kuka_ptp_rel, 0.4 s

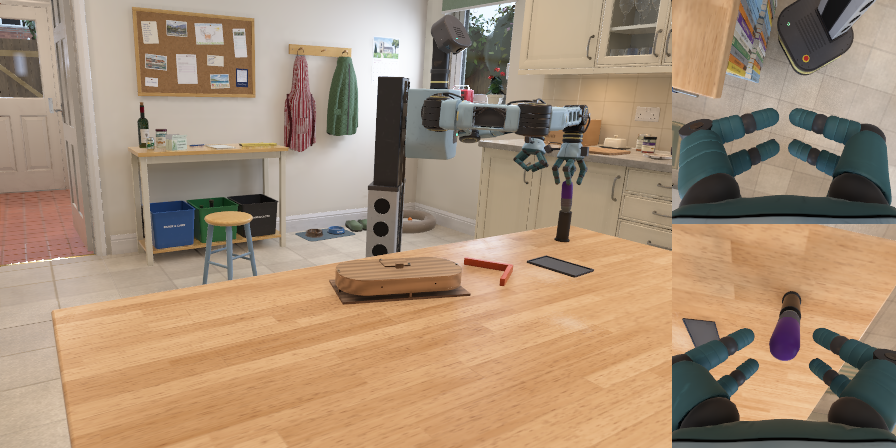R joints 89 22 -88 87 85 -97 10, 493 -71 950, 1 -11 -99, 57 82 -8, 54, tips 19 -35 118, 19 35 118, -19 35 118, -19 -36 118. L joints 34 64 -28 107 93 -103 4, 404 293 932, -17 -30 -94, -87 50 0, 8, tips 19 12 109, 19 -12 109, -19 -12 109, -19 12 109. Torso joints 680. Base. Camera 172 -1887 1228, -24 94 -25, 97 25 2

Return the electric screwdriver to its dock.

R: PTP_REL {A1 2.38, A2 -0.41, A3 1.96, A4 -0.61, A5 1.97, A6 -2.93, A7 -0.20}
R: GRIP(54.1)
L: PTP_REL {A1 -0.49, A2 -0.03, A3 -0.18, A4 -0.07, A5 -0.38, A6 0.54, A7 -0.28}
L: GRIP(8.3)
SET_torso({t1 4.3})
